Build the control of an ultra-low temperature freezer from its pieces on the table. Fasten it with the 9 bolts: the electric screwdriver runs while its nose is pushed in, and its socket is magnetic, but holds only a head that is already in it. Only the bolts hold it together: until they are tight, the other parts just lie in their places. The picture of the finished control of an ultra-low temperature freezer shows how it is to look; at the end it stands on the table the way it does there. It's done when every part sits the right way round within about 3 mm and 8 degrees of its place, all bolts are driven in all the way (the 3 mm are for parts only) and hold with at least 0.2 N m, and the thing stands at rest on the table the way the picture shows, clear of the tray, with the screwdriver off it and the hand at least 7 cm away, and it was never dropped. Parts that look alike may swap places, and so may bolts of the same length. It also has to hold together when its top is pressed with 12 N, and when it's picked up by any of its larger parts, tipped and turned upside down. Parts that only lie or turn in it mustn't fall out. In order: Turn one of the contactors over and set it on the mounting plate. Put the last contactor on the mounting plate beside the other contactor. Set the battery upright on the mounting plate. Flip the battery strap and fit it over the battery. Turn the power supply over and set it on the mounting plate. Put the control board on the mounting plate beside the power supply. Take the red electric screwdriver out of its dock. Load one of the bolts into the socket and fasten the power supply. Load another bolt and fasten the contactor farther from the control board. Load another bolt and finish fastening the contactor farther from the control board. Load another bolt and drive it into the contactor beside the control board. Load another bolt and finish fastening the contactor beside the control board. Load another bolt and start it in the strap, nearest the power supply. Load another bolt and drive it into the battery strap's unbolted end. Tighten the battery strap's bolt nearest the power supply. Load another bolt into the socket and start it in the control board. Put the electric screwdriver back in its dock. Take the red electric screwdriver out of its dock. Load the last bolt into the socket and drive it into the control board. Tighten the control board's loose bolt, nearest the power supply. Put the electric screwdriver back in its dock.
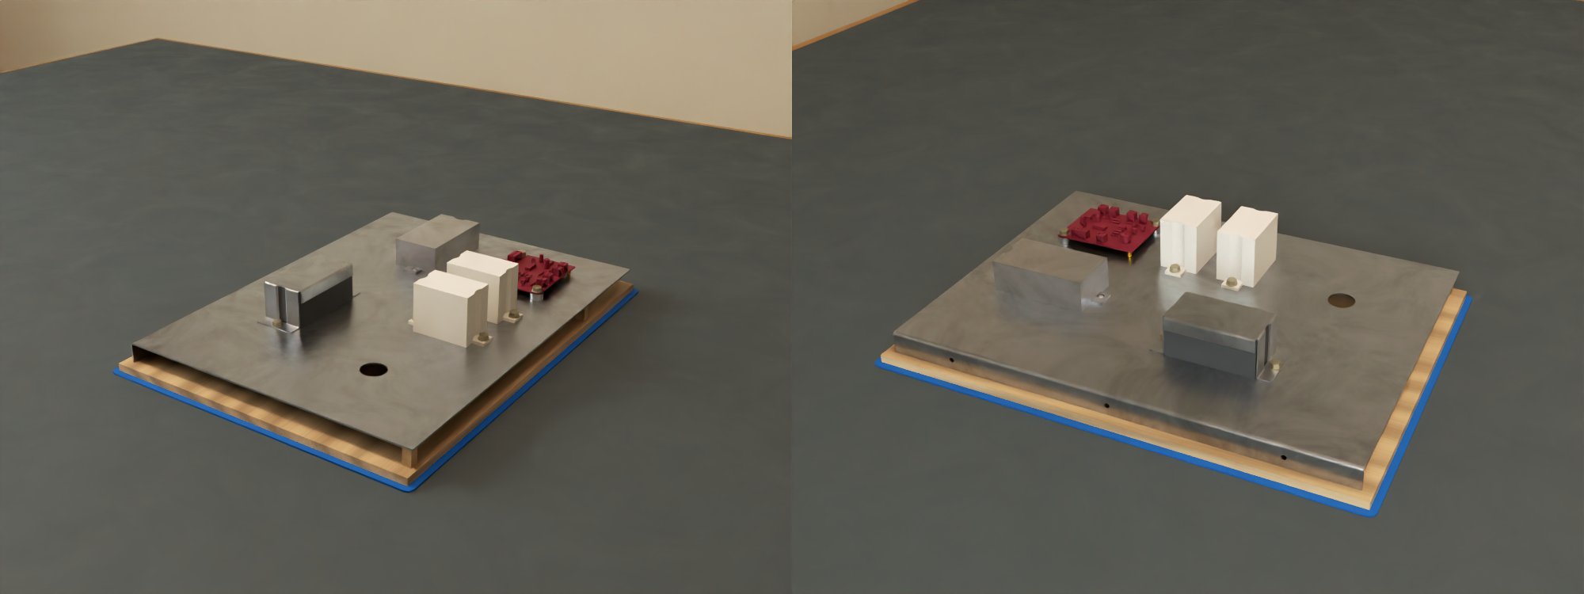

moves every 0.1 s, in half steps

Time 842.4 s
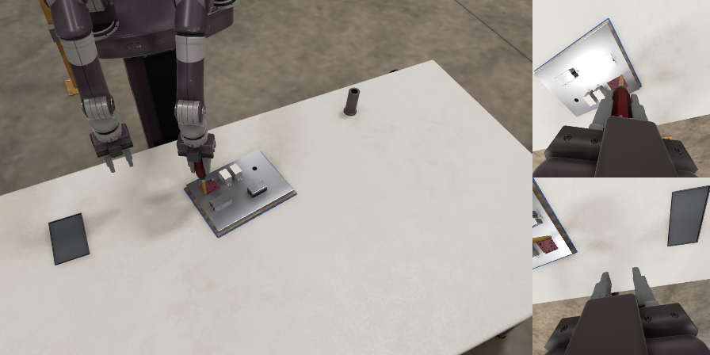C553 R404757455501600500409501458040e398633477 L459763457502600501400502509030e462651500

L497498505500502500500
L498498502
L500498500
L502498500
L502498500
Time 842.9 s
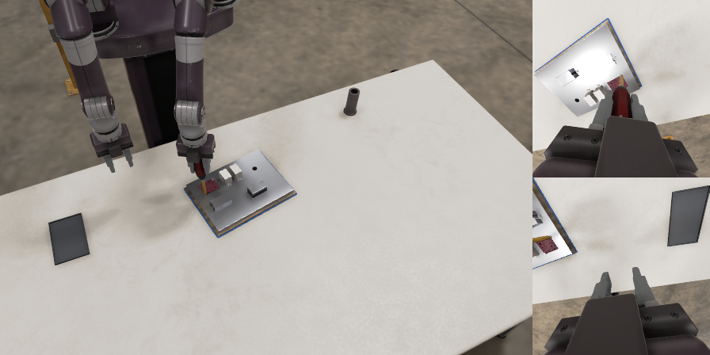C553 R404757455501600500409501458040e398633477 L459763457502600502401501510030e462652500

L504498501
L505498503
L503498505
L501498506
L498498502
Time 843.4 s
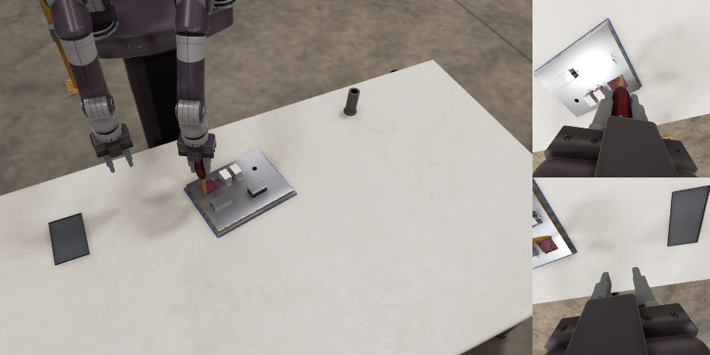C553 R404757455501600500409501458040e398633477 L459763457501600501401501510030e463651500

L498500500
L500504502
L500506502
L500508502
hold
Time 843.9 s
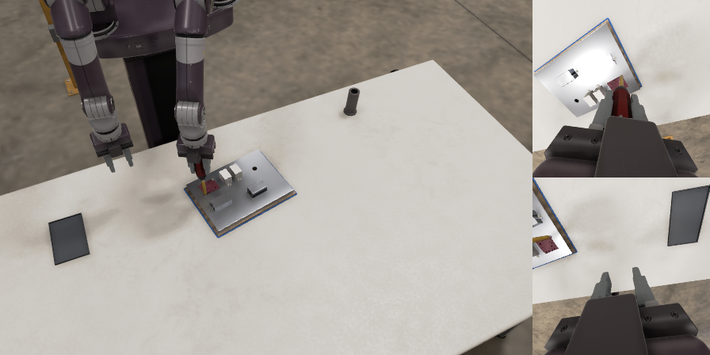C553 R404757455501600500409501458040e398633477 L459764457502600501401502510030e462652500

L500506502
L500506502
hold
hold
hold
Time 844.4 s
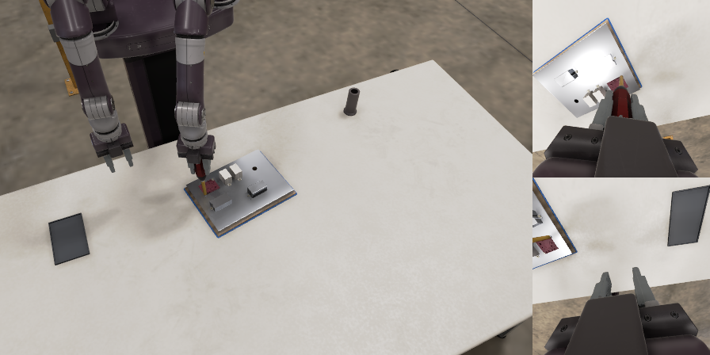C553 R404757455501600500409501458040e398633477 L459764457502600501401501510030e462653500

L500504502
L500506502
hold
hold
hold
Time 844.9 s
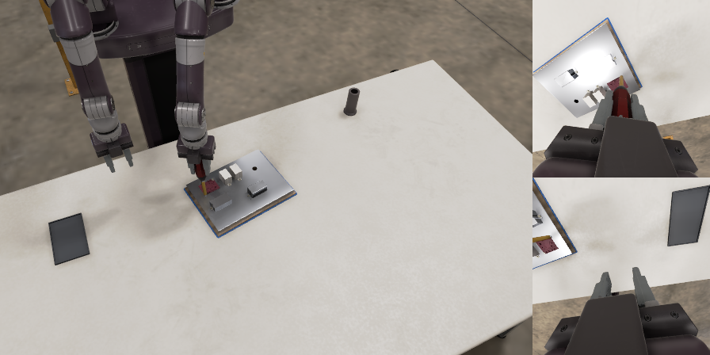C553 R404757455501600500409501458040e398633477 L459765457502600502401501510030e462653500

L500506502
hold
hold
hold
hold
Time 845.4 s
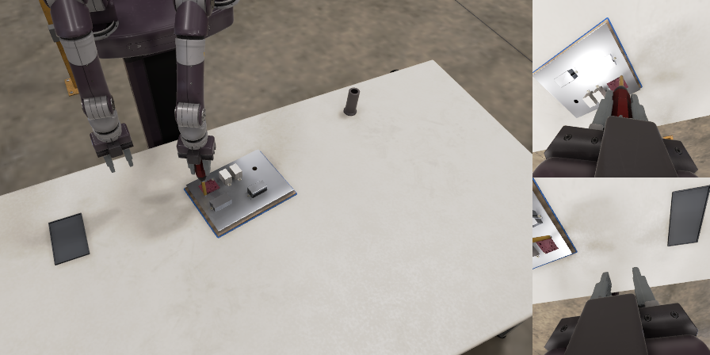C553 R404757455501600500409501458040e398633477 L459765457502600502401501510030e462653500

L501506504
hold
hold
L500504502
hold
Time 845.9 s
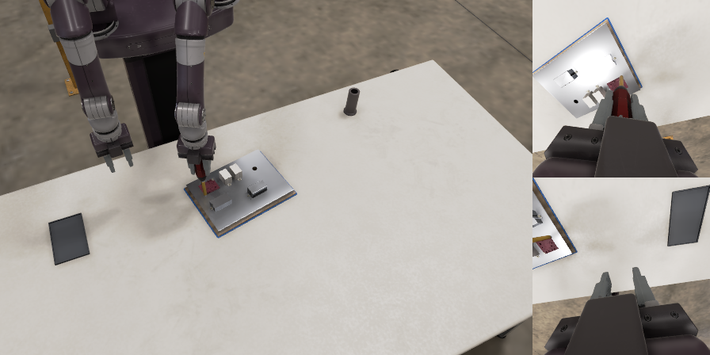C553 R404757455501600500409501458040e398633477 L459765457502600501401501510030e462653500

hold
hold
hold
hold
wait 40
L500496502
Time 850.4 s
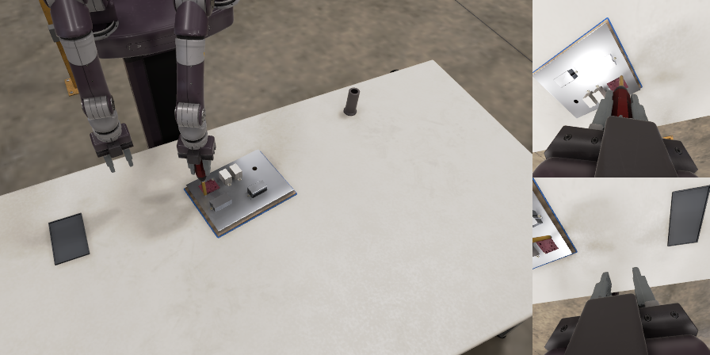C553 R404757455501600500409501458040e398633477 L459765457502600501401501510031e462653500

L500484502
L498474502
L496458501500498500500
L504448509500494500500
L518440519500488500500
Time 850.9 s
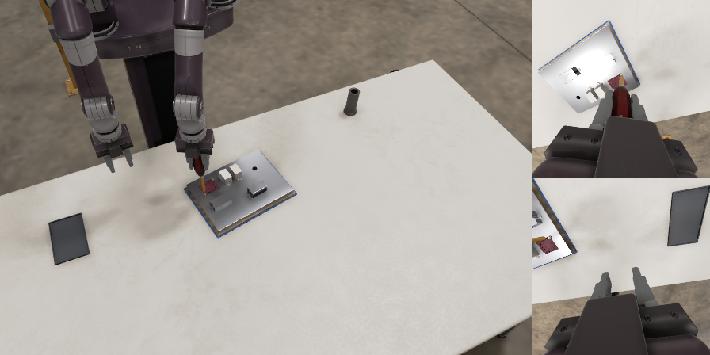C553 R404757455501600500409501458040e398633477 L459757457502600501400501508031e462646502

L545452537500476500500
L569472555500464500500
L582482566500458500500
L585484572500454500500
L584484574502454500500
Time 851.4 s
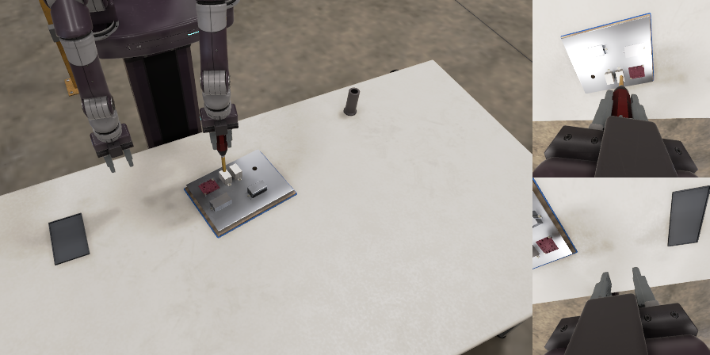C553 R404757455501600500409501458040e398633477 L476750471501600500403501476031e474633508

L583482572502454500500
L585484572502454500500
L585486572500454500500
L585486572500454498500
L585486572502454498500
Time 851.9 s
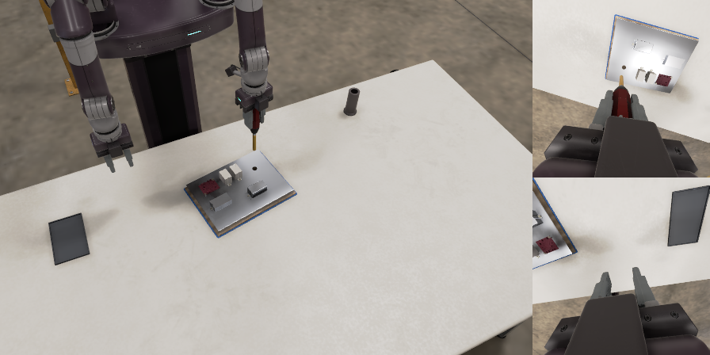C553 R404757455501600500409501458040e398633477 L499746489500600500422500438031e490625517

L585486570502454500500
L583486570502454500500
L583486572500454500500
L583486572500456500500
L585486572502458498500
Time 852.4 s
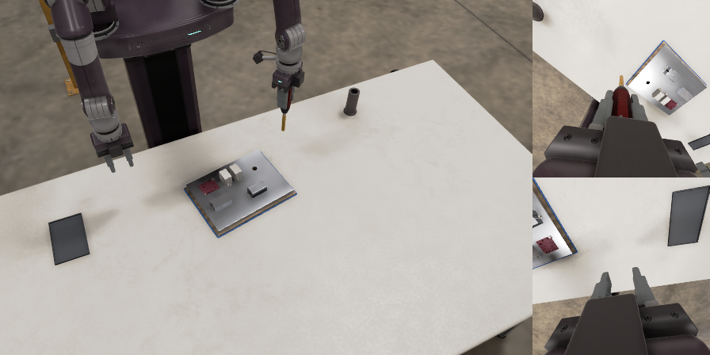C553 R404757455501600500409501458040e398633477 L522743507499600500454499411031e506621530

L585486572502460498500
L583488570502466498500
L583490570502474500500
L585492572500484500500
L586494574
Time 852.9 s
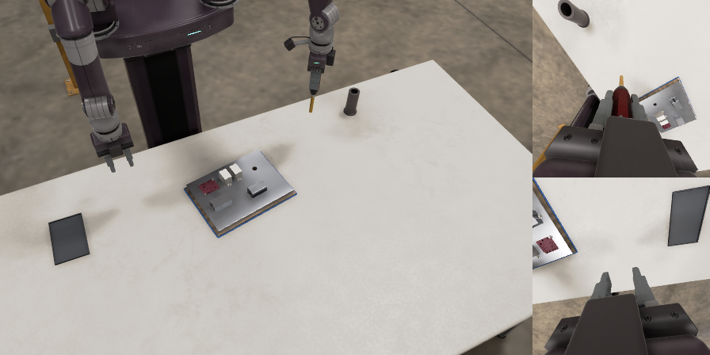C553 R404757455501600500409501458040e398633477 L545740526499600500480500402030e519621544

L583496572502498498500
L585496572
L585498572
L583498570
L580496569
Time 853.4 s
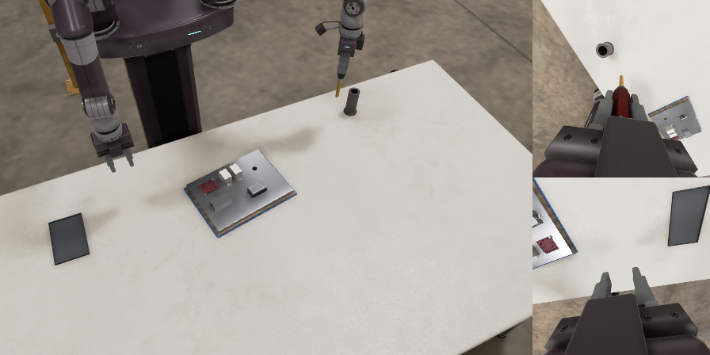C553 R404757455501600500409500458040e398633477 L568740544499600500481500402030e530626557

L578496565
L561498554
L543496540
L523496522
hold
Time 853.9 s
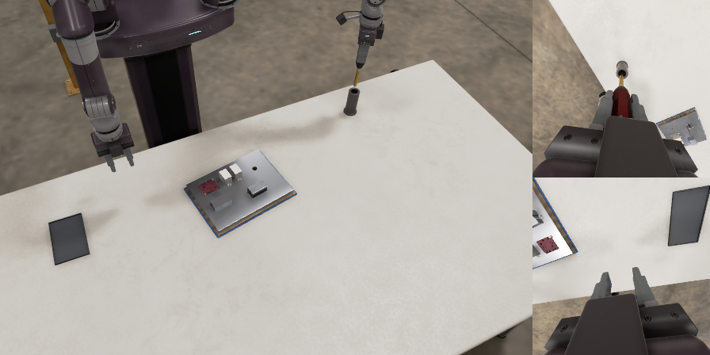C553 R405757456501600500409500458040e398633477 L583740556499600501481501402030e536632564

hold
hold
hold
hold
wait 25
L498498500
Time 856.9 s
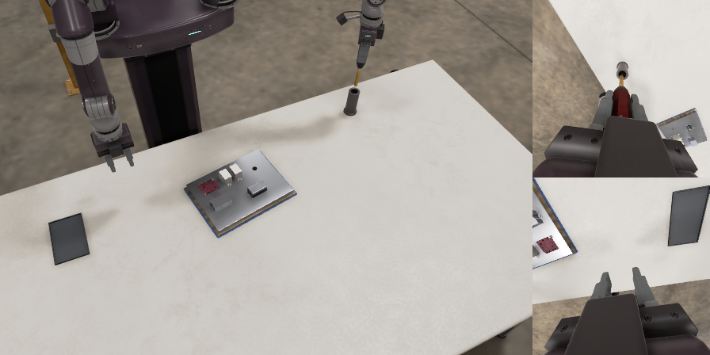C553 R404757455501600500409500458040e398633477 L583741556500600501481501402030e537632564

L498510498
L497526497
L496546499
L496560501
L496568501
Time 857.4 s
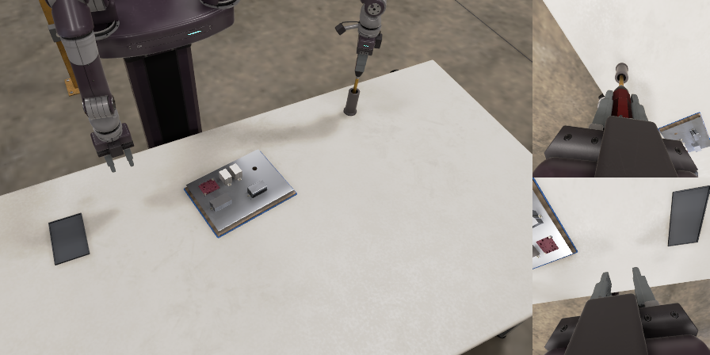C553 R404757455501600500409500458040e398633477 L583751555499600501481501402030e540640564

L498568500
L496562501
L496550501
L496536501
L498522500
